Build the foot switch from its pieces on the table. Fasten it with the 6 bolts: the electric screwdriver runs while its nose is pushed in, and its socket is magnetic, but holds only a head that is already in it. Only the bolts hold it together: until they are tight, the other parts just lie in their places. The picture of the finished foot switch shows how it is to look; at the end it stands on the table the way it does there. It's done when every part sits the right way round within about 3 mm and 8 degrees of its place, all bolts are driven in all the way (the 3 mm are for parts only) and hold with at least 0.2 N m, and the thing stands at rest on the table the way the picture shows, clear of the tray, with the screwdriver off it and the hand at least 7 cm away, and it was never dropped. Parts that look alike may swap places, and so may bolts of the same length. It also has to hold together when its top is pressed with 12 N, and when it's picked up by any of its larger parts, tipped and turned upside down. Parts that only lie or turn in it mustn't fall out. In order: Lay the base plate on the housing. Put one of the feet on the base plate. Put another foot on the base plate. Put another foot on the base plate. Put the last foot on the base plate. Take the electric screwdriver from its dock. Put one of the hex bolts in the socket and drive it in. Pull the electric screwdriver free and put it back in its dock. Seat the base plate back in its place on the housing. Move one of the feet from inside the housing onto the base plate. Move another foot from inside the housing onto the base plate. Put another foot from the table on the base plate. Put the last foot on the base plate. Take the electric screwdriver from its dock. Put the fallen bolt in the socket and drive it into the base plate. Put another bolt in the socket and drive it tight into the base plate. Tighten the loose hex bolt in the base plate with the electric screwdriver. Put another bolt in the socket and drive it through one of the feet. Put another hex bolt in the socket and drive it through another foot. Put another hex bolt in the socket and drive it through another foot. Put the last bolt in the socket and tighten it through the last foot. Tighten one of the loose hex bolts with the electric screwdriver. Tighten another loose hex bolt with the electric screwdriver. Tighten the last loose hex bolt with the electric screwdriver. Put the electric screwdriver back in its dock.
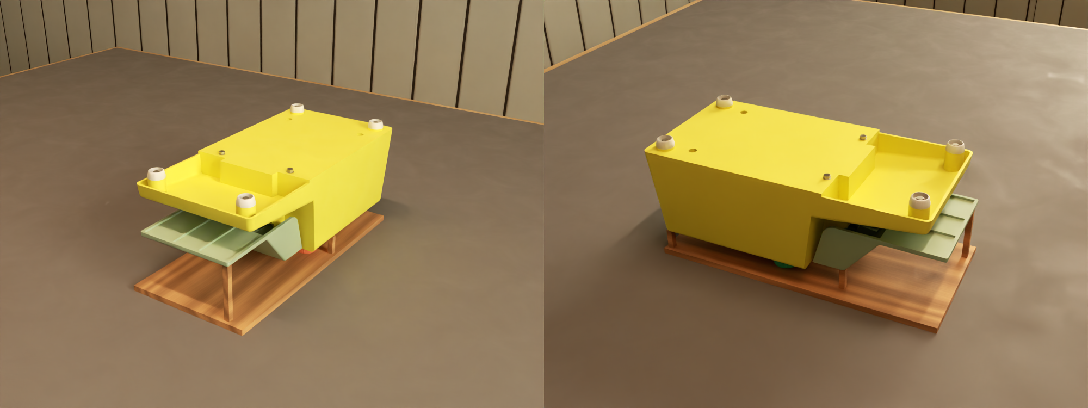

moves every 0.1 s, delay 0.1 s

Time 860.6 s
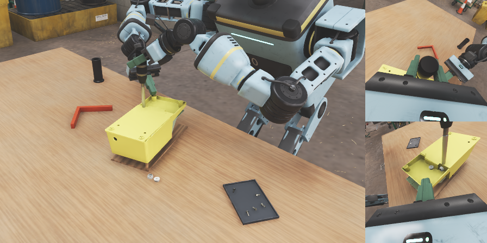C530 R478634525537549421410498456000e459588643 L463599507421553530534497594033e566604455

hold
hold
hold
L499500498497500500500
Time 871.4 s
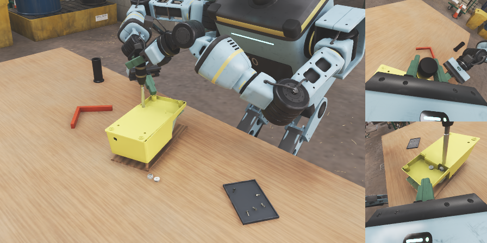C530 R478634525537548421410498457000e459588643 L463598505421551535535489593032e567606454

L498508493
hold
hold
hold
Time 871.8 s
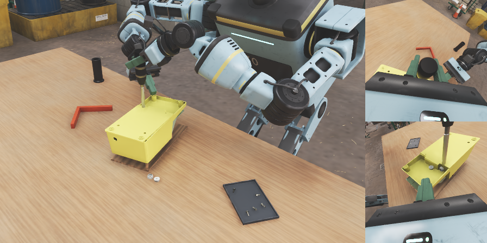C530 R478634525537548421410498457000e459588643 L463598505421551535535490593033e567606454

hold
hold
hold
hold
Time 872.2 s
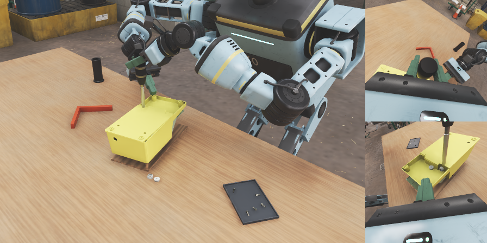C530 R478634525537548421410498457000e459588643 L463598505421551535535489593032e567606454

hold
hold
hold
hold
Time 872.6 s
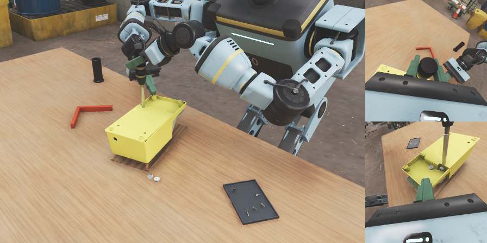C530 R478634525537548421410498457000e459588643 L463598505421551535535489593033e567606454

L498508492
L497508492502499497500
L497508491503499497500
R500516501 L497508490503499497500
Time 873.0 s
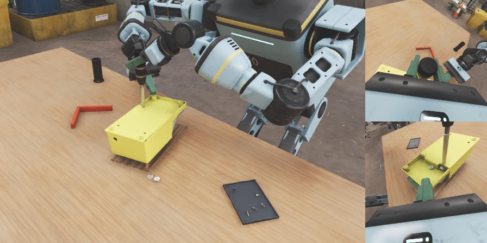C530 R478634525537548421410498457000e459588643 L463598504421551535535489593033e567606454

L497508490504499496500
L497508489
hold
hold
